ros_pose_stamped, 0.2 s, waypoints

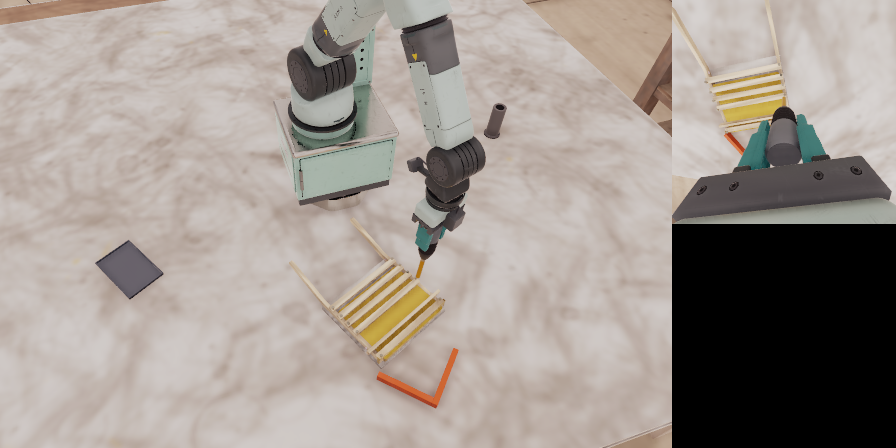R 384 82 212, -5 -2 -100, -41 91 0, 36. Camera 901 -280 1010, -59 19 -78, 30 95 0
pose: {position: {x: 0.3845, y: 0.0819, z: 0.2121}, orientation: {x: 0.210, y: -0.977, z: 0.005, w: 0.026}}
gripper: {position: 0.0359}

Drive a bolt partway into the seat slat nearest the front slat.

pose: {position: {x: 0.3816, y: 0.0803, z: 0.2144}, orientation: {x: 0.206, y: -0.978, z: -0.001, w: 0.007}}
gripper: {position: 0.0002}
